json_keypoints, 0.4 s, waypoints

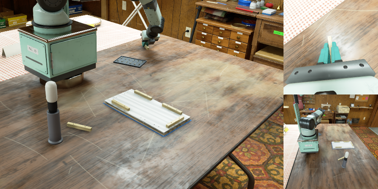R -41 623 20, -62 35 -71, 49 87 0, 11. Camera 1155 -823 655, -57 68 -46, 75 66 5
{"arm": {"points": [33.6, 581.2, 105.2, -48.0, 609.3, 20.5, -33.1, 636.0, 20.5]}}

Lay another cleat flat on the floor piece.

{"arm": {"points": [40.1, 570.3, 149.2, -35.3, 604.2, 61.6, -26.1, 622.0, 62.9]}}
